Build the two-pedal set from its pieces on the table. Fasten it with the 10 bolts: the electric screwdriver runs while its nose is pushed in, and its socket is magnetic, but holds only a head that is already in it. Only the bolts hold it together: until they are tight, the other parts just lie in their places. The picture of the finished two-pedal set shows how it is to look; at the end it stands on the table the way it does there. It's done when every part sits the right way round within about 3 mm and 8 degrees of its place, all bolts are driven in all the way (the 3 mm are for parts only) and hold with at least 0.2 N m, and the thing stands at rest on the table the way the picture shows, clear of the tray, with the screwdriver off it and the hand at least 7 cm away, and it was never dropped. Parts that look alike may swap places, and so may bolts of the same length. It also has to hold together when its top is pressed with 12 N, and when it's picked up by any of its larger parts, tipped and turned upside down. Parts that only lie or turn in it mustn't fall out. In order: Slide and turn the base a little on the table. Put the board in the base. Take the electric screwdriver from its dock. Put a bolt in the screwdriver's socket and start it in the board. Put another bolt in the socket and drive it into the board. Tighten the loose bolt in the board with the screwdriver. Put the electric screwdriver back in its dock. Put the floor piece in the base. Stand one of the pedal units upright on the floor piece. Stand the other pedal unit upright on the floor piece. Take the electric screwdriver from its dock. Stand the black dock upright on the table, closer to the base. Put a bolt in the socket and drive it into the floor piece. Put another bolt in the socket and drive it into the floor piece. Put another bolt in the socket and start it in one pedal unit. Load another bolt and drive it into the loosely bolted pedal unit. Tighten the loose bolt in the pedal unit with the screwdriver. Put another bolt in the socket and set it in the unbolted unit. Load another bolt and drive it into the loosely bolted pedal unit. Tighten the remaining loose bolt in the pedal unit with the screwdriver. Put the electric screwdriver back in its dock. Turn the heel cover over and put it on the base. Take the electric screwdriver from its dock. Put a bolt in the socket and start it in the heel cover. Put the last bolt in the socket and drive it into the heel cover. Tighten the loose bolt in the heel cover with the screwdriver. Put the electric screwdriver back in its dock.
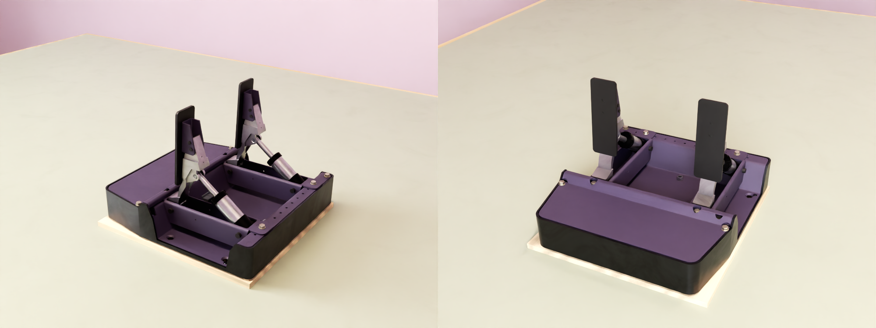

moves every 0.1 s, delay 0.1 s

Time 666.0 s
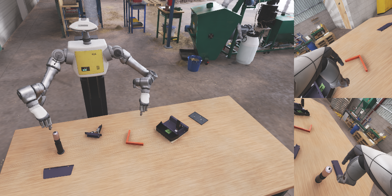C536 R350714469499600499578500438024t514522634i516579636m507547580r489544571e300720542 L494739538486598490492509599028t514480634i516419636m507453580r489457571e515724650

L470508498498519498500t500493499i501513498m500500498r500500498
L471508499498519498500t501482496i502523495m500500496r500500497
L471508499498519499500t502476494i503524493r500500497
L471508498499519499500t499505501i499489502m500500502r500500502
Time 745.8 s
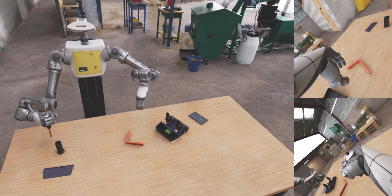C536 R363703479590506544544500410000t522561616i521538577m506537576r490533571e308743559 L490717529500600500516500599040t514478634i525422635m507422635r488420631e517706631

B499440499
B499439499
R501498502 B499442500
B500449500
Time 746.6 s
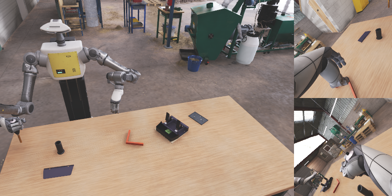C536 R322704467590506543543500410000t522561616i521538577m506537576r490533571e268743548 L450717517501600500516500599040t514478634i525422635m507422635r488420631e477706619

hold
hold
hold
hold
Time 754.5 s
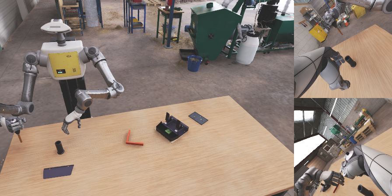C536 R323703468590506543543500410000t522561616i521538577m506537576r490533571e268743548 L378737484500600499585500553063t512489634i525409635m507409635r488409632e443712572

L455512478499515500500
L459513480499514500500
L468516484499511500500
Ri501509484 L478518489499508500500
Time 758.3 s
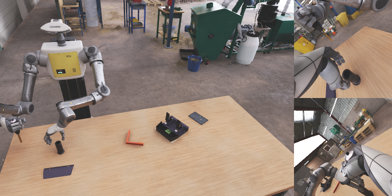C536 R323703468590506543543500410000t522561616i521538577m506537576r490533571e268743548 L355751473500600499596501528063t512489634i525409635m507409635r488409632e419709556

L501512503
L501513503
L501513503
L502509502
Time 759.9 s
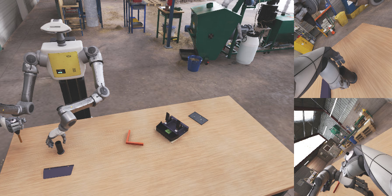C536 R323703468590506543543500410000t522561616i521538577m506537576r490533571e268743548 L355759474501600499596500527056t513485634i525412635m507412635r488412632e417712558

Lt501496500i500505500m500505500r500505500
Li500505500m500505500r500505500
Lt500497500i500505500m500505500r500505500
Lt500497500i500505500m500505500r500505500
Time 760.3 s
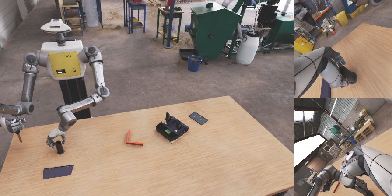C536 R323703468590506543543500410000t522561616i521538577m506537576r490533571e268743548 L355759474501600499596500527045t514480634i525419635m507419635r488419632e417712558

Ri500509485 Lt500497500i500505500m500505500r500505500
Rm499510487 Lt500497500i500505500m500505500r500506500
Lt501497500i500505500m499500500r500506500
L501498501t501497500i500505500m500499500r500506500
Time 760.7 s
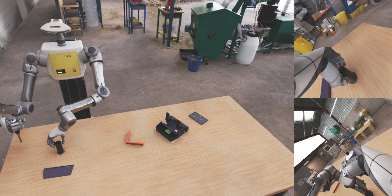C536 R323703468590506543543500410000t522561616i521538577m506537576r490533571e268743548 L355759474501600499596500527037t514477634i525425635m507423635r488425632e417712558

Lt501496500i500505500r500506500
Li500505500r500506500
Lt500496499i500503499m500502499r501500500
Lt501490498i499506498m500504499r500498500
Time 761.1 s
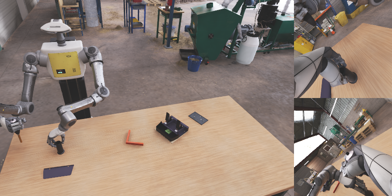C536 R323703468590506543543500410000t522561616i521538577m506537576r490533571e268743548 L355759474501600499596500527034t514475634i525429636m507422635r488432632e417712558

Lt501484496i499509497m500505499
Rm500510487 Lt501484496r500500499
Lt501484496i499510497m500506499r500503499
Lt501484497
Lt501484496
Lt501484496
Lt501484496
Lt501484496
Lt501484496
Lt501484496
Lt501484496
Lt501484496
Lt501484496
Rm500509487 Lt501484496
L501497502t501484496
L501494501t501484496
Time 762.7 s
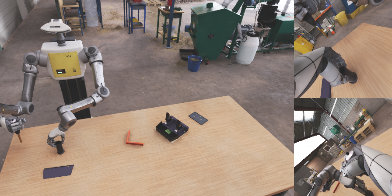C536 R323703468590506543543500410000t522561616i521538577m506537576r490533571e268743548 L355759474501600499596500527031t515473634i525429635m507423635r488432631e417712558

L503491502t501484496
L508487503500500500500t501484496
L517486506t500485496
L528488510t500487497i498512497m499509497r501503499
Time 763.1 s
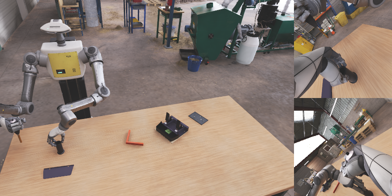C536 R323704467590506543543500410000t522561616i521538577m506537576r490533571e268743548 L356757474500600500596500527030t515471633i526428635m507421636r488430632e418711558

Rr501510485 L536491514t500488497r501505498
L540485516t499491498m500511497
L540498517501500500500t499494498i499507498m500505499r500501500
Ri499509485 L538504518t499495499m500502500
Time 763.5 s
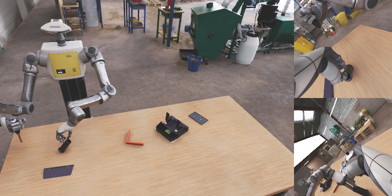C536 R324703468590506543544500410000t522561616i521538577m506537576r490533571e268743548 L371751479501600499596500527009t517460631i524439633m506431633r489434630e429712562

L490495497499500500500t499495499i500502500m500502500
Lt499497499i500502500
Lt499496499i500503500m500502500
Lt499497500m500502500r500501500
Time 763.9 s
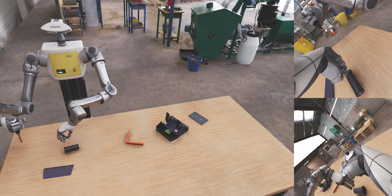C536 R323704468590506543543500410000t522561616i521538577m506537576r490533571e268743548 L370752478501600498596500527002t518455630i524442633m506433633r489434631e430712563

Ri500509485 Lt499497499m500502500
Rr500510485 L502499502500500500500t499496499i500504499m500503500
Lt499496499
Lt499496499i499504499m500502500
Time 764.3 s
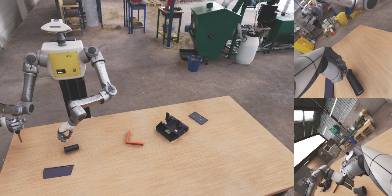C536 R324703468590506543544500410000t522561616i521538577m506537576r490533571e268743548 L371752479501600499596500527000t518454630i524443633m506436633r489435631e430712563

Rm501510487 L503501503t499495499i499505499m500502500
L508506507501500500500t499494499
L518508511t500494498i500506498m500502500
L529504514t500493498i499507498m500502500
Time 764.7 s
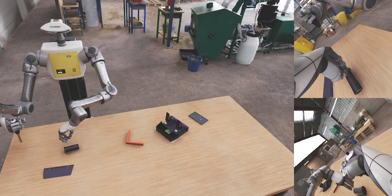C536 R323703468590506543543500410000t522561616i521538577m506537576r490533571e268743548 L372753480501600499596499527000t518454631i524443634m506438633r489435631e431712564

L537501516t500493498m500502500
L539500518t500493498
Rm500509486 L539500518t500492497i499508497m500502500
L538499517t500492497
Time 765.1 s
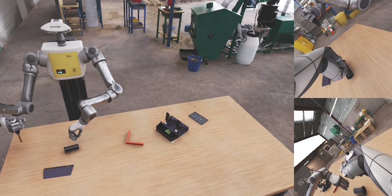C536 R323703468590506543543500410000t522561616i521538577m506537576r490533571e268743548 L390754486501600499596500527000t518453632i524443634m506441634r489435631e443714573

L538499516501500500500t500492497
L539499517t500491497i498508497m500501500
L540499518t500491497
Ri501509485 L540498518t500491497i498509497
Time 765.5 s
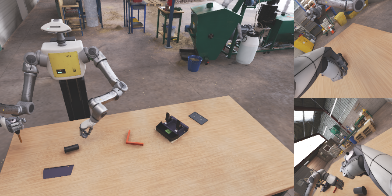C536 R323703468590506543543500410000t522561616i521538577m506537576r490533571e268743548 L404754492501600500596499527000t518453632i525444635m506442634r489435631e450713579

Rm500510487 L538498517t500491497m500501500
L535500516t500491497i498510497
L530503514t500490496
L523507512t500489496i498510496m500502500
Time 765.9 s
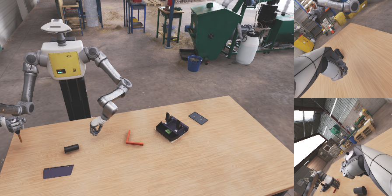C536 R324703468590506543543500410000t522561616i521538577m506537576r490533571e268743548 L420754498501600499596499527000t518453632i524444635m506443634r489435631e458712587

L515508508t501489496i498511496
Ri500509485 L507509504t501489496
Rm499510487 L501508502t501488495m500501499
L499505501500500500500t501488495m500501499
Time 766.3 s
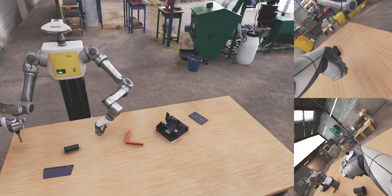C536 R324703468590506543543500410000t522561616i521538577m506537576r490533571e268743547 L426758500501600500596500527000t518453633i524444636m506444634r489435631e461712590

L499502501t501488495
Lt501488496m500501500
Lt501488496
Lt501488496
Lt501488495m500502499
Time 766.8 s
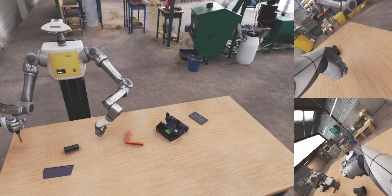C536 R324703468590506543543500410000t522561616i521538577m506537576r490533571e268743548 L425760500500600500596500527000t518453633i524444636m506444634r489435631e460713591

Lt501487495
Lt501487495
Lt501488495
Rm500509487 Lt499496498i500503498m500495501r500496501
Lt496516501i501487501m500480503r500485501
Lt494532502i501474501m500467503r500478501
Lt494533501i500468500m500476500
Lm500485499r500488499
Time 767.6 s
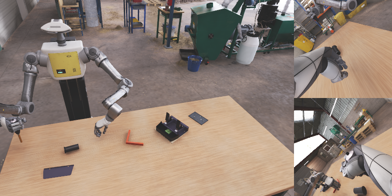C536 R324703468590506543543500410000t522561616i521538577m506537576r490533571e268743548 L425760500501600500596500527037t514475635i525425637m506419637r489417632e460713591

Lm500494499
Lr500497500
hold
hold
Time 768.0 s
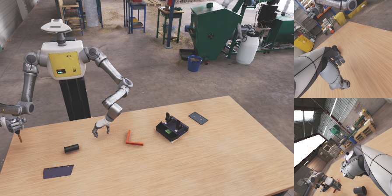C536 R324703468590506543543500410000t522561616i521538577m506537576r490533571e268743548 L425760500501600500596500527063t512489634i525410636m506409635r489409632e460713591

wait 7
Rm501510487
hold
hold
hold
hold
Rm500509487
L500497501
L500494501
L500489501
L500485502
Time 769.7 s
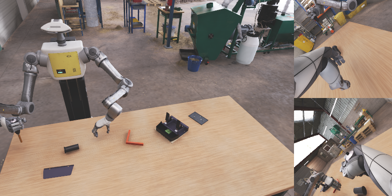C536 R324703468590506543543500410000t522561616i521538577m506537576r490533571e268743548 L425758500501600500596500527063t512489634i525410636m506409635r489409632e460713591

L500481502
L499479502
Rm499510487 L499476501
L499474501
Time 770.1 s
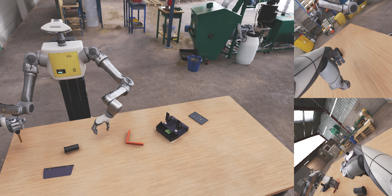C536 R324703468590506543543500410000t522561616i521538577m506537576r490533571e268743548 L425751500501600500596499527063t512489634i525410636m506409635r489409632e462710590

L500477501
L500483501
Ri499509485 L500490501
hold
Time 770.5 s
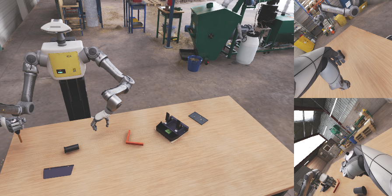C536 R324703468590506543543500410000t522561616i521538577m506537576r490533571e268743548 L425742500501600500596499527063t512489634i525410636m506409635r489409632e464706589

hold
hold
Ri500509485
Rm500509486
hold
hold
hold
hold
hold
hold
hold
hold
Ri501509485
Rm501510487
hold
hold
hold
hold
Rm500510487
Ri500509485
hold
hold
hold
hold
Rm499510487
hold
hold
hold
hold
hold
hold
hold
hold
Rm500510487
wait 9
Rr501511486
hold
hold
hold
hold
hold
Rr500510485
hold
hold
Rm501509486
hold
hold
hold
hold
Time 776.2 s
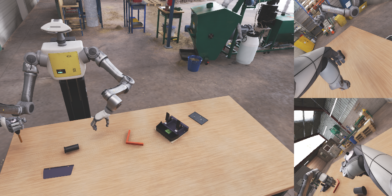C536 R324703468590506543543500410000t522561616i521538577m506537576r490533571e268743548 L426742500501600500596499527063t512489634i525410636m506409635r489409632e464706589

hold
Rm500510487
hold
hold
hold
hold
Rm499509486
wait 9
Rm500510487 L500495502
L499490501
L499482501
L499474501
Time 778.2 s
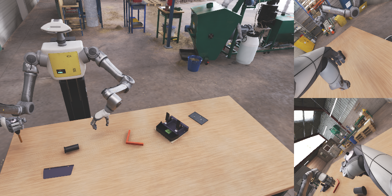C536 R324703468590506543543500410000t522561616i521538577m506537576r490533571e268743548 L425738500501600500596499527063t512489634i525410636m506409635r489409632e464704589

L500465501
L501458501
L501458501
Rr500510484 L500463501
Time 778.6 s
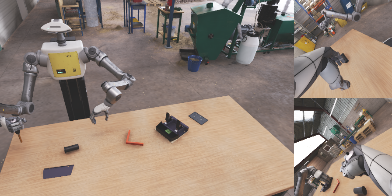C536 R324703468590506543543500410000t522561616i521538577m506537576r490533571e268743548 L426725500501600500596499527063t512489634i525410636m506409635r489409632e466699587

L499473501
L499482501
L500491502
Ri499509485 L500496502
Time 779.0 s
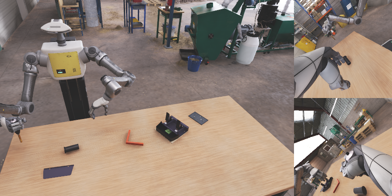C536 R324703468590506543543500410000t522561616i521538577m506537576r490533570e268743548 L426715500501600500596499527063t512489634i525410636m506409635r489409632e467693585

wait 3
Rr500510485
Ri500509485
L500499502500499500500
L501499503500497500500
L504500504500495500500
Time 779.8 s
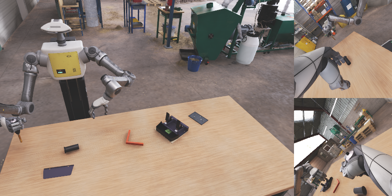C536 R324703468590506543543500410000t522561616i521538577m506537576r490533570e268743548 L426715500501600500596499528063t512489634i525410636m506409635r489409632e467693585

Rm501509486 L507500506499491500500
L510500509499486501500e510502518
L512500512500483501500
L513499513500482500500
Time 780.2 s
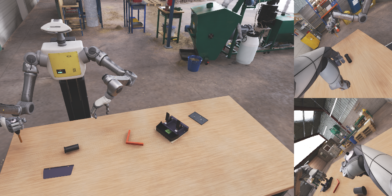C536 R324703468590506543543500410000t522561616i521538577m506537576r490533570e268743547 L428715502500600500592500540063t512489634i525410636m506409635r489409632e470694590

L514500513499481500500
Ri501509485m500510487 L514501512499481500500
L514501511500481501500
L514500511500481500500
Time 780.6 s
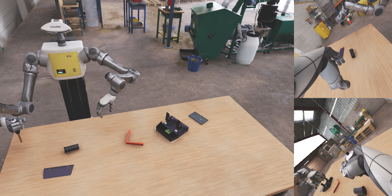C536 R324703468590506543543500410000t522561616i521538577m506537576r490533570e268743547 L435715507500600499577500564063t512489634i525410636m506409635r489409632e475695601

L513500511500481500500
L512501512500481500500
L513501512500481500500
L513501512500481500500
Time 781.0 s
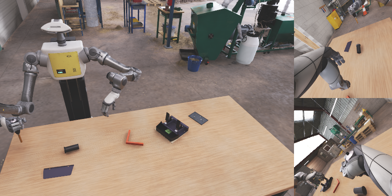C536 R324703468590506543544500410000t522561616i521538577m506537576r490533570e268743547 L441716511500600500556501583063t512489634i525410636m506409635r489409632e478696611

L514501512500481500500
L513501512501482499500
L511501511501484499500
Rm499510487 L509500509500486499500
